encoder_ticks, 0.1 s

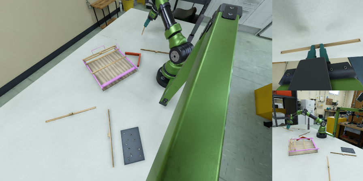R joints 30 58 -50 73 48 89 47, 389 -414 82, 47 14 -87, -28 96 0, 17. Camera 12 444 528, 23 -41 -88, -87 -49 0
2387,2705,1478,2879,2590,3063,2579,17

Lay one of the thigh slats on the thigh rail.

2247,2689,1399,2916,2565,3032,2717,0
